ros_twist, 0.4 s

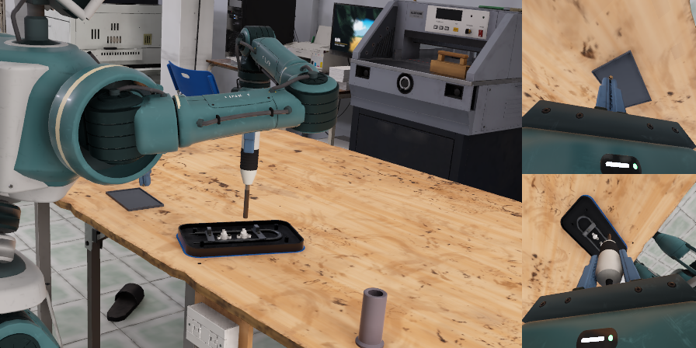R 450 -78 241, 1 1 -100, -77 -64 -1, 37. L 427 281 69, 15 1 -99, -61 79 -8, 2. Base. Camera -485 -1133 592, 65 71 -28, 75 -66 6

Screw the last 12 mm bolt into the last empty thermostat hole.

right_twist: {linear: {x: -0.046, y: -0.078, z: 0.024}, angular: {x: 0.00, y: 0.00, z: 0.00}}
right_gripper: {position: 0.000}
left_twist: {linear: {x: -0.008, y: -0.122, z: -0.002}, angular: {x: 0.03, y: -0.31, z: -1.54}}
left_gripper: {position: 0.003}
cmd_vel: {linear: {x: 0.000, y: 0.000}, angular: {z: 0.000}}
